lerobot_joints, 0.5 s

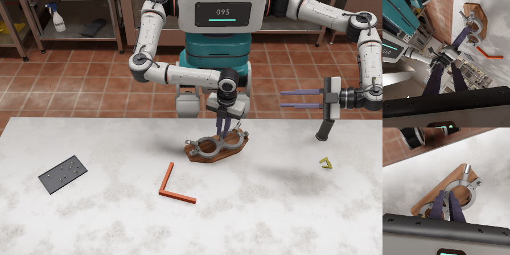R joints 75 12 -84 90 -105 93 -77, 433 1 53, -1 0 -100, 45 89 0, 15. L joints 96 50 -110 65 -6 91 124, 479 183 267, -29 -92 -27, 71 -1 -70, 26. Torso joints 316. Base. Camera 1245 -138 984, -67 2 -74, 2 100 0
{"right_j1.pos": 74.7, "right_j2.pos": 11.9, "right_j3.pos": -83.7, "right_j4.pos": 90.1, "right_j5.pos": -104.9, "right_j6.pos": 93.2, "right_j7.pos": -76.6, "right_grip.pos": 12, "left_j1.pos": 96.4, "left_j2.pos": 50.2, "left_j3.pos": -110.0, "left_j4.pos": 64.8, "left_j5.pos": -6.0, "left_j6.pos": 91.2, "left_j7.pos": 124.1, "left_grip.pos": 21, "t1.pos": 315.8, "forward.pos": 0.0, "left.pos": 0.0, "turn_left.pos": 0.0}

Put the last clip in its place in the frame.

{"right_j1.pos": 74.6, "right_j2.pos": 12.1, "right_j3.pos": -83.8, "right_j4.pos": 90.2, "right_j5.pos": -105.0, "right_j6.pos": 93.1, "right_j7.pos": -76.6, "right_grip.pos": 23, "left_j1.pos": 96.3, "left_j2.pos": 50.2, "left_j3.pos": -110.0, "left_j4.pos": 64.8, "left_j5.pos": -5.9, "left_j6.pos": 91.2, "left_j7.pos": 124.0, "left_grip.pos": 21, "t1.pos": 315.7, "forward.pos": -0.1, "left.pos": 0.0, "turn_left.pos": 0.0}
